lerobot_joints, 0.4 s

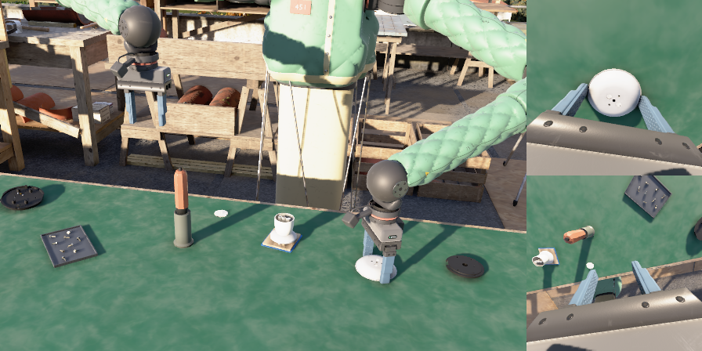R joints 95 61 -102 114 89 -81 53, 703 -323 283, 0 0 -100, 1 -100 0, 61. L joints 69 44 -96 94 72 -71 -14, 770 231 12, 0 0 -100, -93 -37 0, 91. Torso joints 759. Base. Camera 1753 144 668, -89 -16 -42, -19 98 3
{"right_j1.pos": 95.3, "right_j2.pos": 60.7, "right_j3.pos": -102.3, "right_j4.pos": 114.2, "right_j5.pos": 88.7, "right_j6.pos": -81.5, "right_j7.pos": 53.1, "right_grip.pos": 56, "left_j1.pos": 69.1, "left_j2.pos": 43.9, "left_j3.pos": -95.7, "left_j4.pos": 94.5, "left_j5.pos": 72.2, "left_j6.pos": -71.1, "left_j7.pos": -14.2, "left_grip.pos": 83, "t1.pos": 759.2, "forward.pos": 0.0, "left.pos": 0.0, "turn_left.pos": 0.0}

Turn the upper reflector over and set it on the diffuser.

{"right_j1.pos": 95.1, "right_j2.pos": 60.7, "right_j3.pos": -101.9, "right_j4.pos": 114.0, "right_j5.pos": 89.5, "right_j6.pos": -81.0, "right_j7.pos": 52.8, "right_grip.pos": 92, "left_j1.pos": 69.2, "left_j2.pos": 44.1, "left_j3.pos": -95.7, "left_j4.pos": 94.7, "left_j5.pos": 72.2, "left_j6.pos": -71.3, "left_j7.pos": -14.1, "left_grip.pos": 74, "t1.pos": 759.2, "forward.pos": 0.0, "left.pos": 0.0, "turn_left.pos": 0.0}
